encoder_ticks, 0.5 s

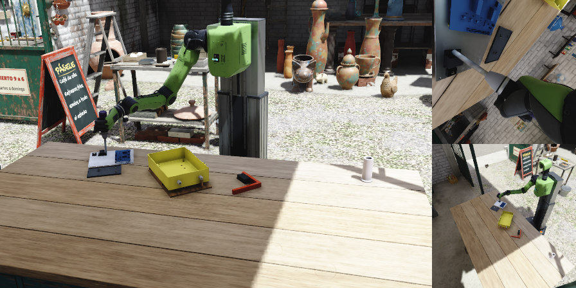R joints 8 28 92 -27 -72, 626 -417 929, 66 -74 -8, 70 66 -29, 0, tips 37 64 103, 19 35 71, 5 34 71, -9 30 66. Torso joints 717. Base. Camera 2001 1098 1590, -80 -48 -37, -51 86 -3
2143,2366,3091,1741,1228,0,37,64,103,19,35,71,5,34,71,-9,30,66,717,0,0,2048

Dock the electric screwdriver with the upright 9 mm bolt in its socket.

2088,2328,3122,1855,1030,0,33,67,101,21,45,58,6,45,54,-10,43,53,717,0,0,2048
